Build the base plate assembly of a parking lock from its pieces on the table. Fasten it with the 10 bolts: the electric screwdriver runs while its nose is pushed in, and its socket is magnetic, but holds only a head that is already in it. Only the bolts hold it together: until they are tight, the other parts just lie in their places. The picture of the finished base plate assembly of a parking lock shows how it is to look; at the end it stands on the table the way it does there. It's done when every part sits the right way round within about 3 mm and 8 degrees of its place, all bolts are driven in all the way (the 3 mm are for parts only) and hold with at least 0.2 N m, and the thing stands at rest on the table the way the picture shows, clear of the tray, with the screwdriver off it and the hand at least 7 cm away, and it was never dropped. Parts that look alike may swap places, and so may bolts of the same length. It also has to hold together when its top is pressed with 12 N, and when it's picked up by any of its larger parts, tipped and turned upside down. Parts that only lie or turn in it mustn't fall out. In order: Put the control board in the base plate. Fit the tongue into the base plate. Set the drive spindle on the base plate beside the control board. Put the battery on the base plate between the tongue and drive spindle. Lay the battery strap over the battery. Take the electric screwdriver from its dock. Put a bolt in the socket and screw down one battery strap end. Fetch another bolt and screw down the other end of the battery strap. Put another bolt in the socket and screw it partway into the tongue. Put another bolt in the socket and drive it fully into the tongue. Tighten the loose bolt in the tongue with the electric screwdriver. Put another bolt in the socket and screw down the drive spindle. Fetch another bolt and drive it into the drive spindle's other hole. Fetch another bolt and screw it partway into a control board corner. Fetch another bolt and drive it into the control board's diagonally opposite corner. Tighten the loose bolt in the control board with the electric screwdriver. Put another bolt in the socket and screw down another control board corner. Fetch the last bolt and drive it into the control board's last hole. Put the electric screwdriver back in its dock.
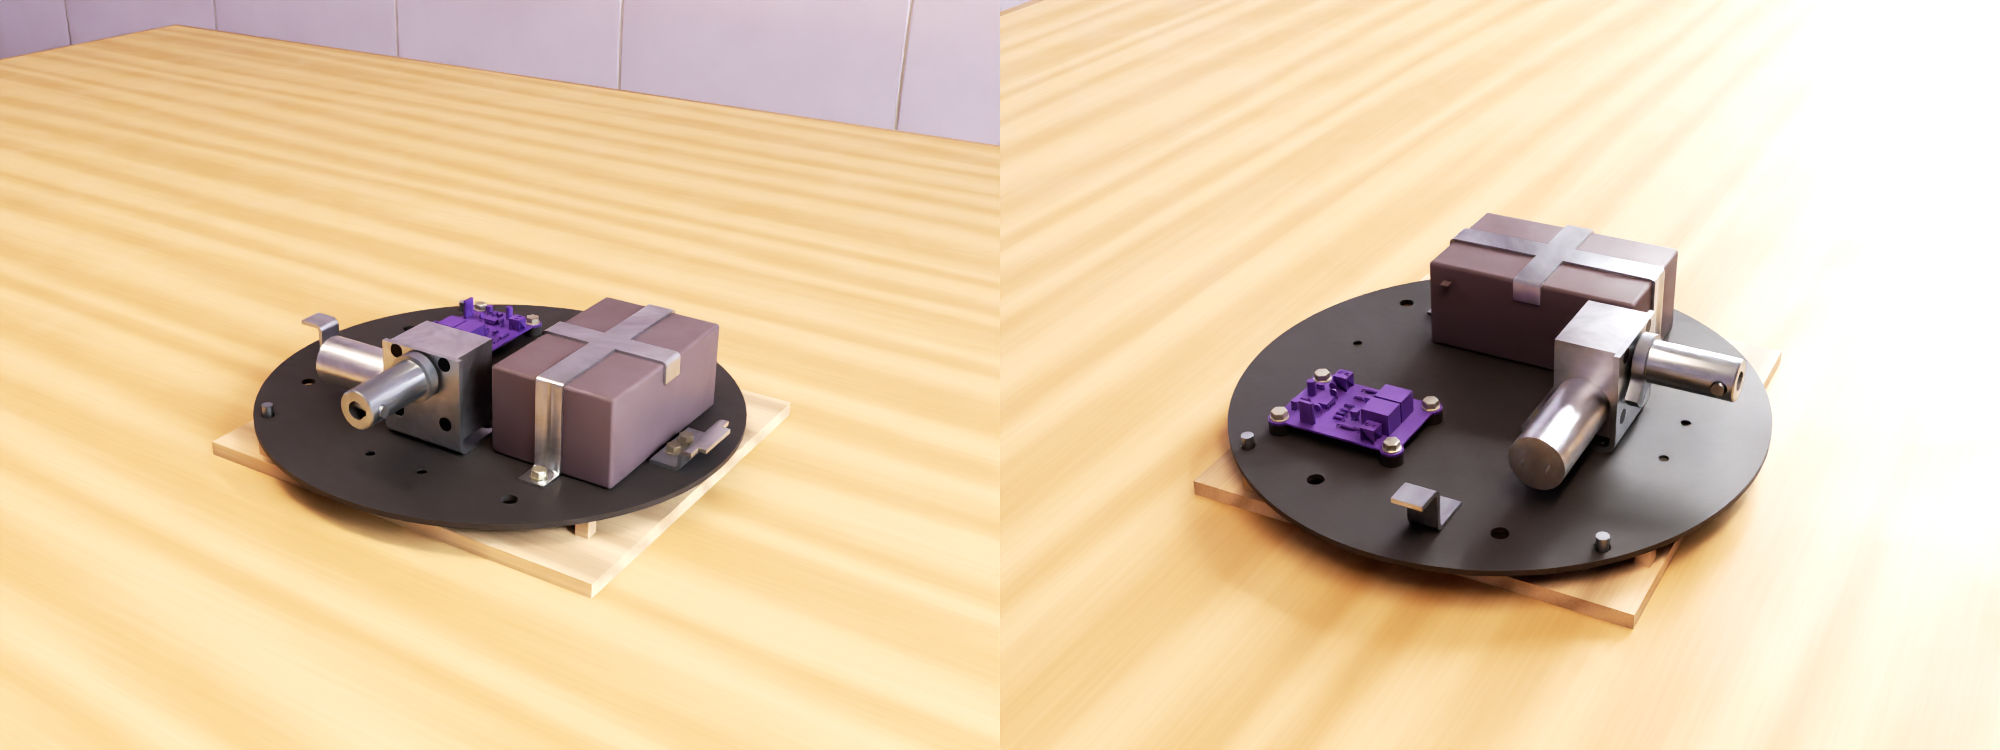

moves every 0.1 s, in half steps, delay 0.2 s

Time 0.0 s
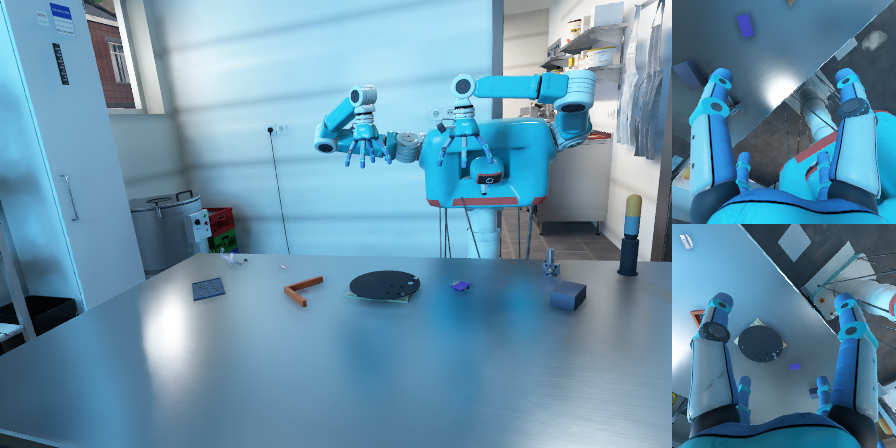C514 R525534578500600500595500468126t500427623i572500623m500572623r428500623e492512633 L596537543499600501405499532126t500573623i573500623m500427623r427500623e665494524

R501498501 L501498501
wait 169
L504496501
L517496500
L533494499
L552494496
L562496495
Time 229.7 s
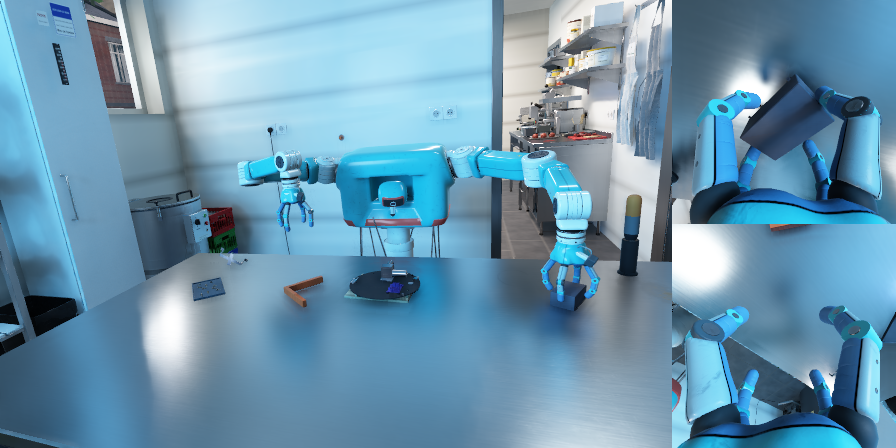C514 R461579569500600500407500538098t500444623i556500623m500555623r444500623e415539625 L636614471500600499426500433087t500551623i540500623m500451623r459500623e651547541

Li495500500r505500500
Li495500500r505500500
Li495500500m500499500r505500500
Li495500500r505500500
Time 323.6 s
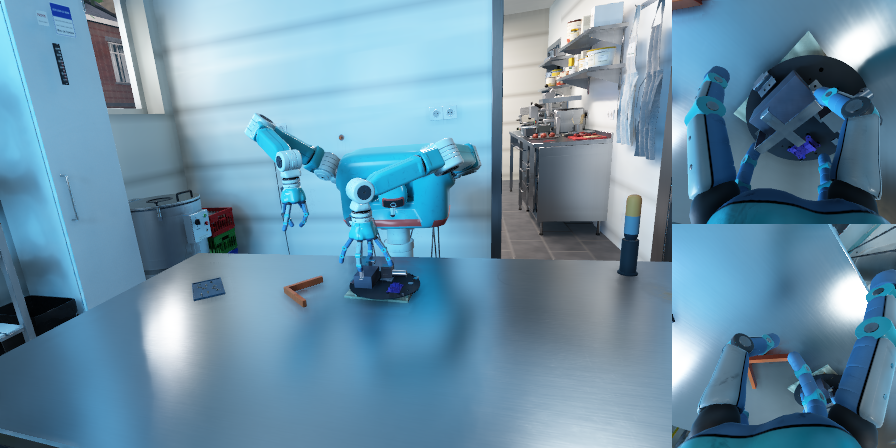C514 R459579569500600501595500468018t500484623i596500609m500516624r408500612e430498629 L514601520500600502536498593084t500550623i575500622m500452623r425500622e580532545

L499512501
L500516503
L503516500
L503514500
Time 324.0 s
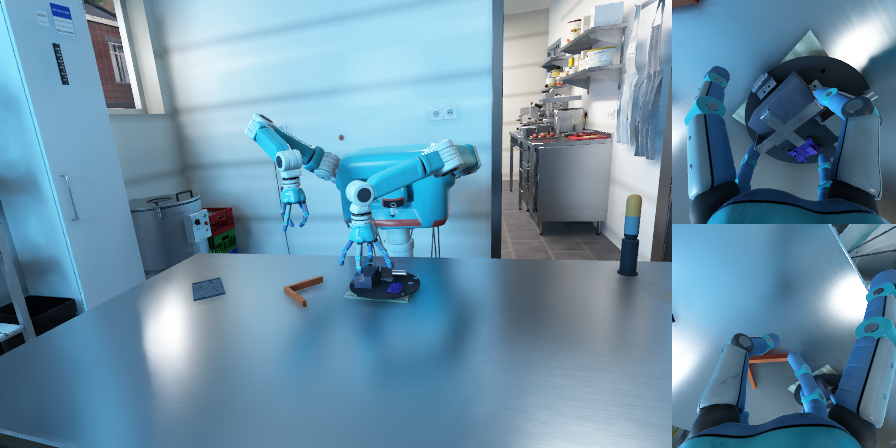C514 R459579569500600501595500468018t500484623i596500609m500516624r408500612e430498629 L513604520500600502536498593084t500550623i575500622m500452623r425500622e580534545

L501512501
L500508503
L500506503
L501506501
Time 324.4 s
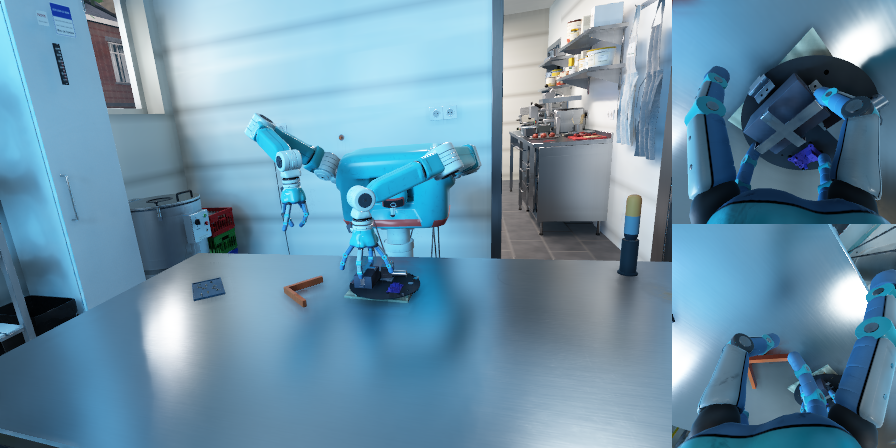C514 R459579569500600501595500468018t500484623i596500609m500516624r408500612e430498629 L514608520500600502536498593084t500550623i575500622m500452623r425500622e580535544

L501504501
L500502503
L499502501
hold
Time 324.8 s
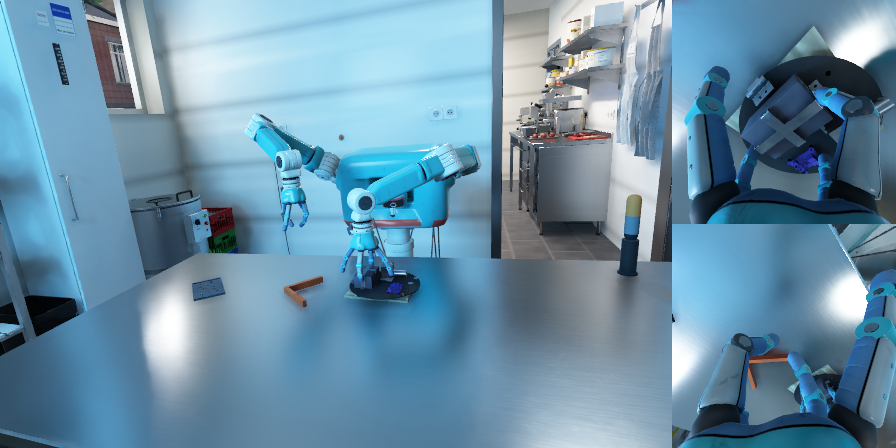C514 R459579569500600501595500468018t500484623i596500609m500516624r408500612e430498629 L514609520500600502536498593084t500550623i575500622m500452623r425500622e580536544

hold
L500496503
hold
hold
hold
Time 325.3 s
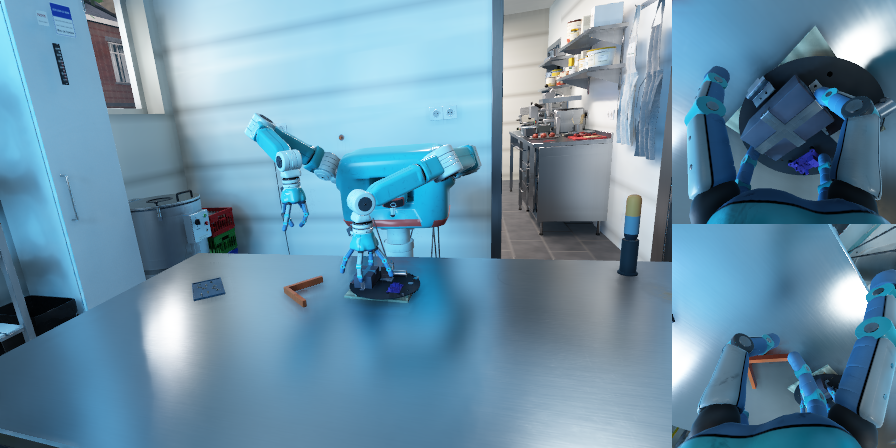C514 R459579569500600501595500468018t500484623i596500609m500516624r408500612e430498629 L514610520500600502536498593084t500550623i575500622m500452623r425500622e579537544

hold
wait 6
Lt500491500m500513499
Lt500496500m500505500
Lt500501500m500499500
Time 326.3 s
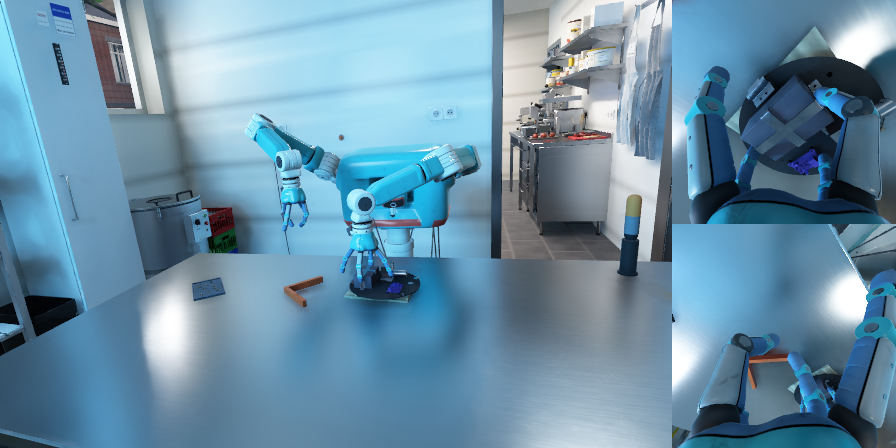C514 R459579569500600501595500468018t500484623i596500609m500516624r408500612e430498629 L514609520500600502536498593084t500550623i575500622m500452623r425500622e579537544

Lt500502500m500498500
Lt500503500m500497500
Lt500504501m500496500
Lt500507501i509500496m500490500r491500495
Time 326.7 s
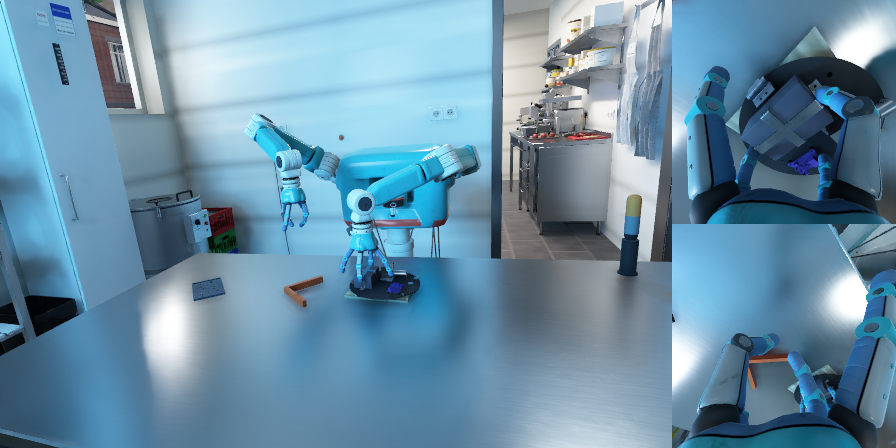C514 R459579569500600501595500468018t500484623i596500609m500516624r408500612e430498629 L514609520500600502536498593089t500552623i575500622m500450623r425500622e579537544

Lt500506500i514500492m500492500r488500494
Lt500503499i512500493m500494500r486500491
Li511500492r489500493
Lt500501500i509500494
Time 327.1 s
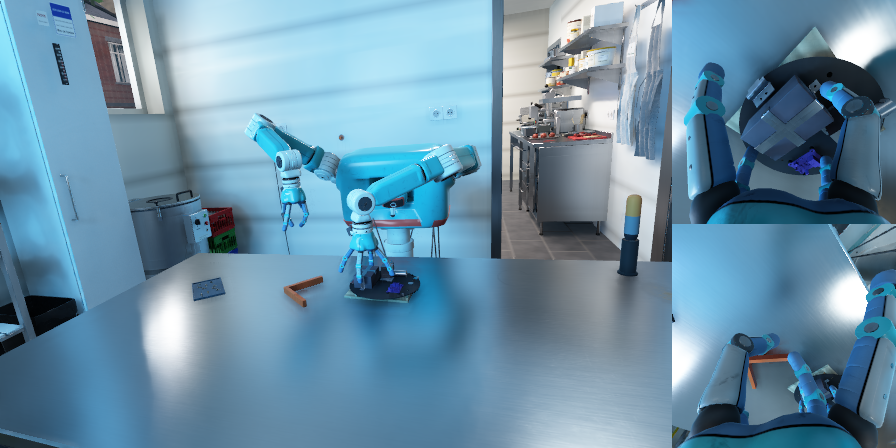C514 R459579569500600501595500468018t500484623i596500609m500516624r408500612e430498629 L513609520500600502536498593103t500558624i585500617m500442623r416500618e579537544

Lt500501500r495500496
L501496501i504500497
L501488501i502500498r497500497
L500476503r497500497
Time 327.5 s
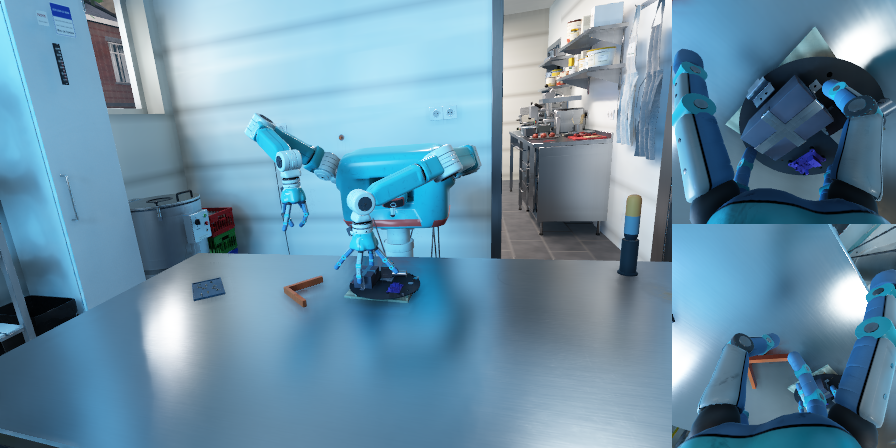C514 R459579569500600501595500468018t500484623i596500609m500516624r408500612e430498629 L514609520500600502536498593106t500560623i595500610m500441623r408500612e579537544

L501462501r497500497
L503454500r496500496e503468503
Re499502501 L503458500
L500466500
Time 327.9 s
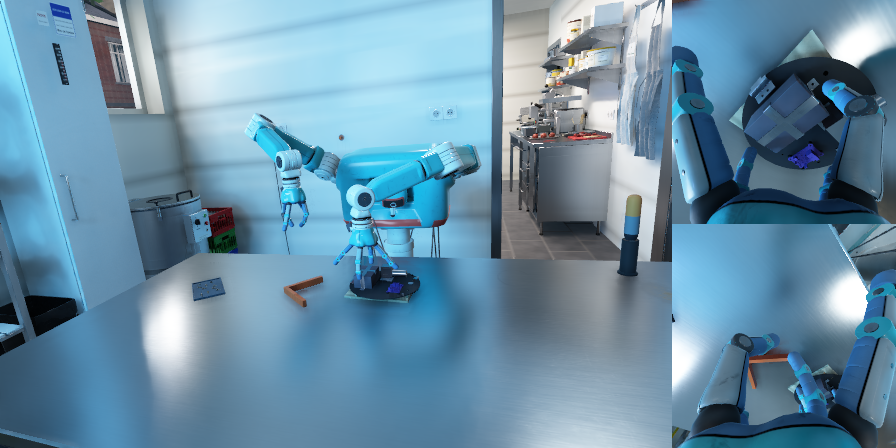C514 R459579569500600501595500468018t500484623i596500609m500516624r408500612e430497628 L514604520500600502536498593106t500560623i596500609m500441623r408500612e580532545

L501484501500502500500
L500486500
hold
hold
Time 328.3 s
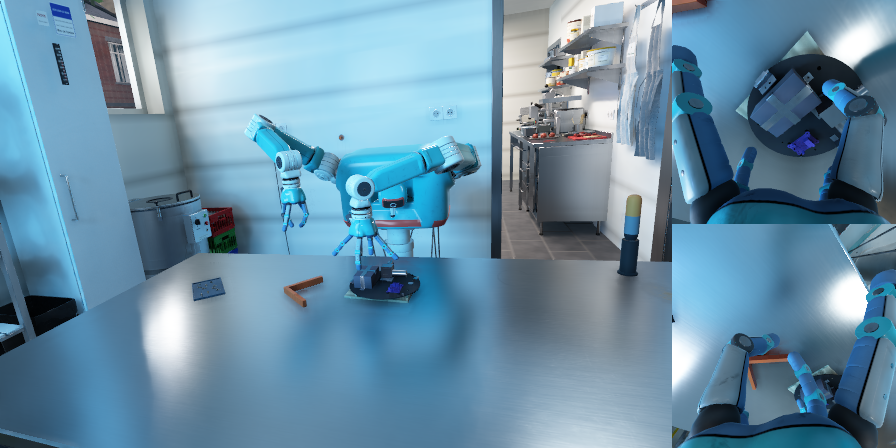C514 R460579569500600501595500468018t500484623i596500609m500516624r408500612e430498629 L514598519500600502537498593106t500560623i596500608m500441623r408500612e581530545

hold
hold
hold
hold
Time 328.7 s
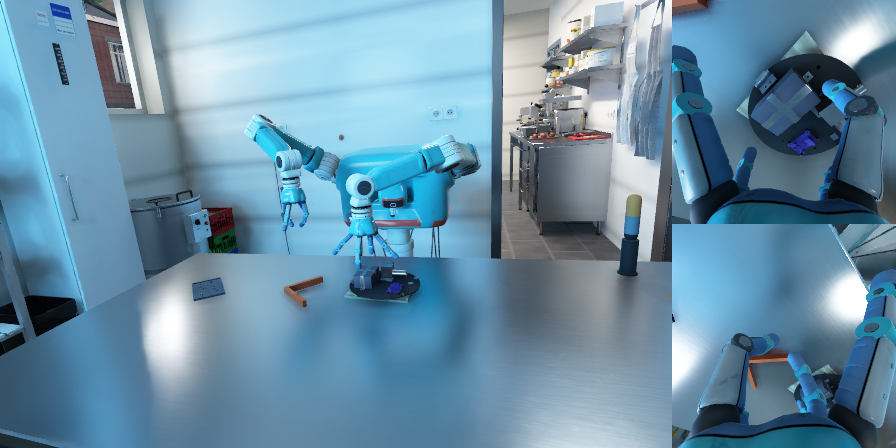C514 R459579569500600501595500468018t500484623i596500609m500516624r408500612e430498629 L514598519500600502537498593106t500560623i596500608m500441623r408500612e581530545

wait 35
Lt500503500i496500503m500497500r500500499
Lt500507501i489500509m500493501r507500505
Lt500511500i481500512m500489500r515500509
Lt500510500i480500512m500490500r516500509
Lm500494499r511500505
Lr504500501
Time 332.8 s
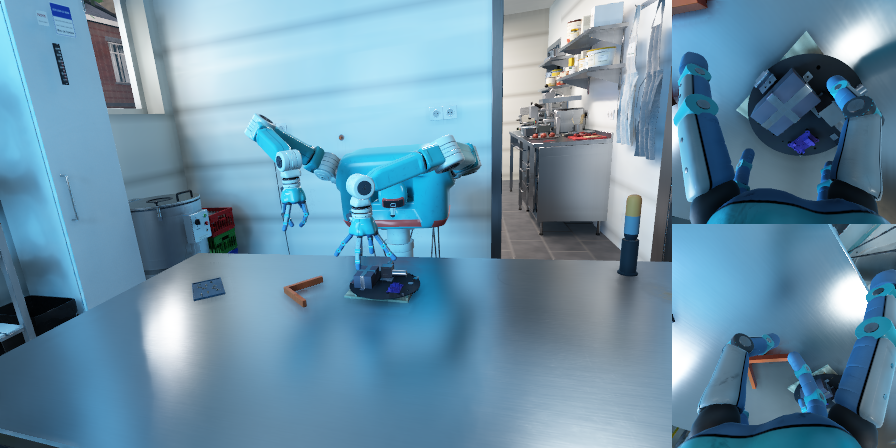C514 R459579569500600501595500468018t500484623i596500609m500516624r408500612e430498629 L514598519500600502537498593126t500570624i580500619m500430624r423500622e581530545

Lr499500499
Lr497500498
Rr497500497 Lr496500497
Rt500494502i498500502m500506502r499500499 Lr496500497
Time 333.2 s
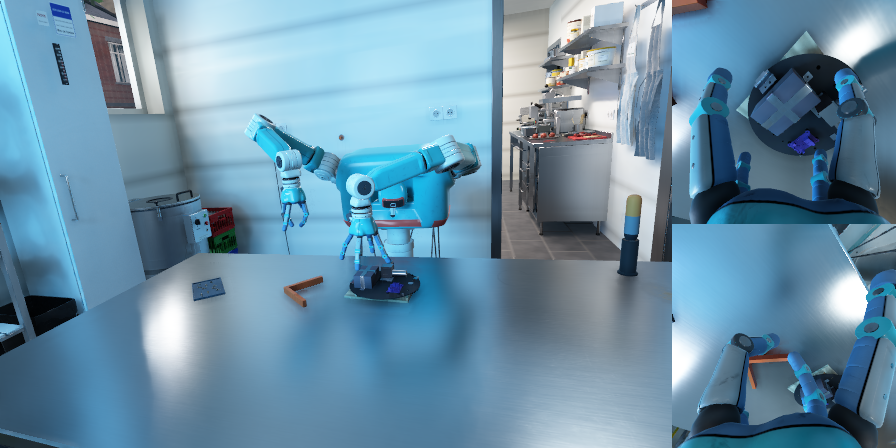C514 R459579569500600501595500468018t500484623i596500609m500516624r408500612e430498629 L514598519500600502537498593126t500573623i573500623m500428623r431500626e581530545

Rt500478506i492500507m500522505r505500504 Lr496500497
Rt500458504i483500512m500542504r513500508 Lr496500497
Rt500455499i479500512m500549498r517500509 Lr496500497
Rt500464495i483500509m500539495r514500507 Lr496500497
Lr496500497
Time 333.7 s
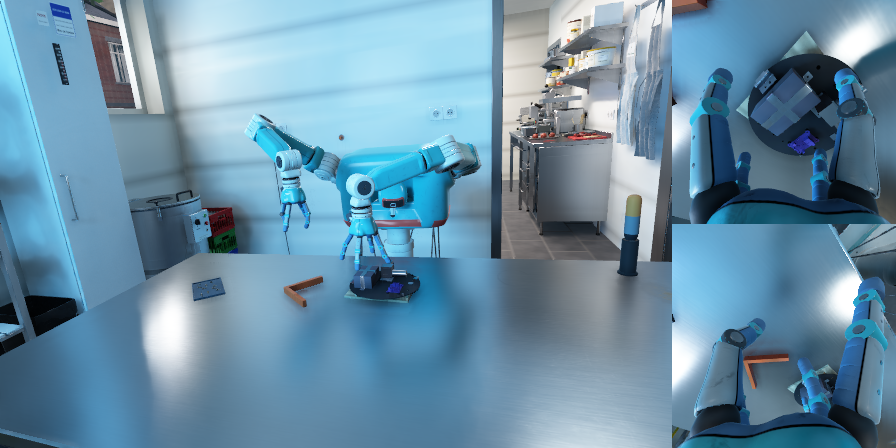C514 R459579569500600501595500468103t500441627i579500621m500558628r422500621e430498629 L514598519500600502537498593126t500573623i573500623m500428623r432500626e581530545

Rt500491497 Lr496500497
Lr496500497
Rt500499499m500501499 Lr496500497
Lr496500497
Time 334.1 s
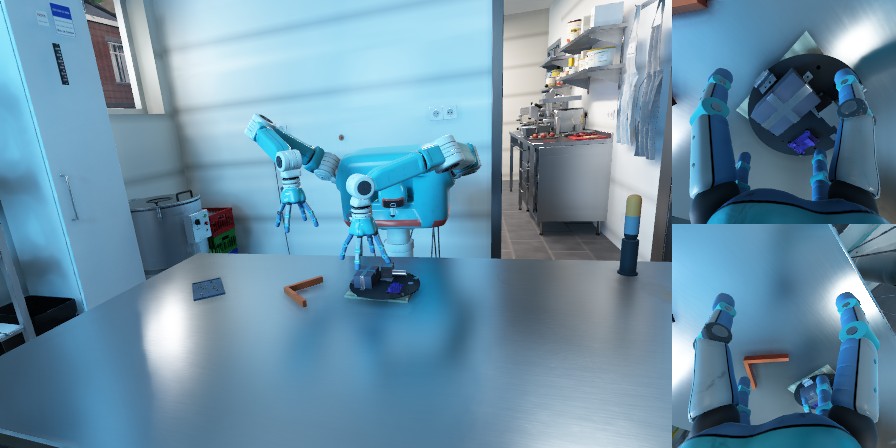C514 R459579569500600501595500468126t500427623i573500623m500573624r427500623e430498629 L514598519500600502537498593126t500573623i573500623m500428623r432500626e581530545

Lr496500497
Lr496500497
Lr495500497
Lr495500497
Lr495500497
Lr496500497
Lr496500497
Lr496500497
Lr496500497
Lr496500497
Li499500500r496500497
L510494502r496500497
L525490500t500498500i498500500m500501500r497500497
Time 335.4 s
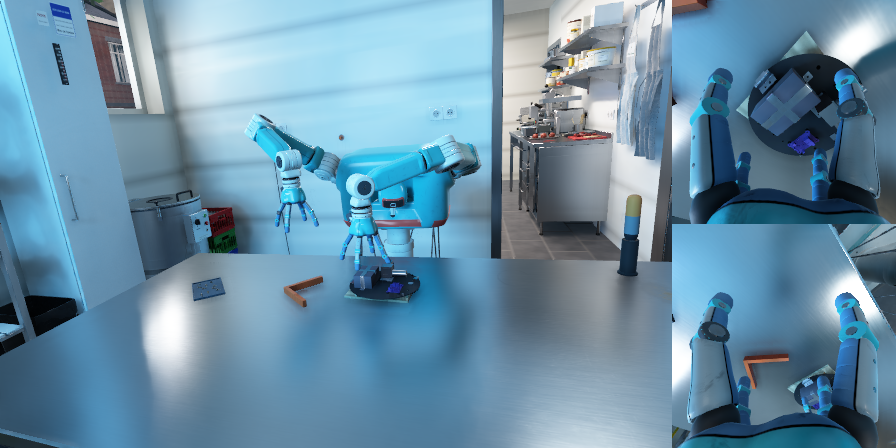C514 R459579569500600501595500468126t500427623i573500623m500573623r427500623e430498629 L514598519500600502537498593126t500573623i573500623m500428623r432500626e581530545

L547484496t500496501i495500502m500506502r501500499
L564478496t500493502i489500504m500512504r508500501e562464481
L579474495t500491503i486500504m500515504r512500502
L588470492t500493502
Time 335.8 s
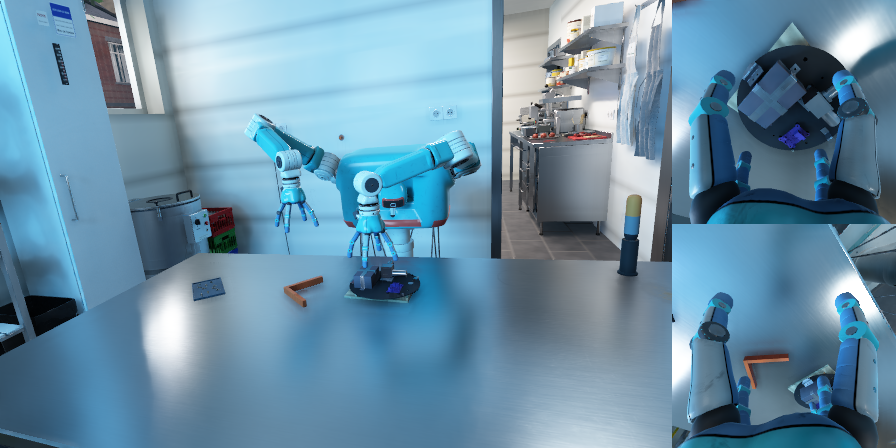C514 R459579569500600501595500468126t500427623i573500623m500573623r427500623e430498629 L523596519500600501537499593123t500569624i568500625m500432625r434500626e591525541

L592470491t500495501i493500501
L593470492i496500500m500504500r503500500
L592472494t500498500i497500500m500503500r503500500
L592472494t500497499i497500499m500504499r503500499e582474507
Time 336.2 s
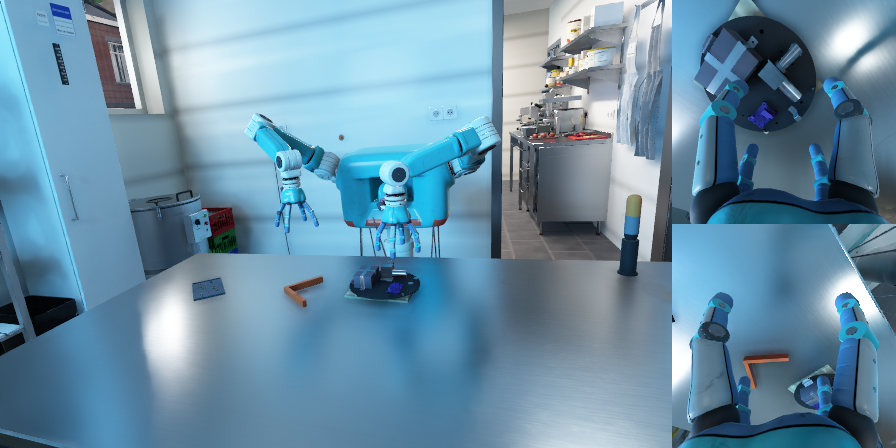C514 R459579569500600501595500468126t500427623i573500623m500573623r427500623e430498628 L545589517500600501537499593103t500561626i556500627m500445627r444500628e611518539

L593472495t500496499i496500499m500504499r504500499
L595470494t500496499i496500499m500504499r504500499
L595470494t500505497i510500496m500489496r490500496
L595470494t500505498i510500497m500489497r490500497
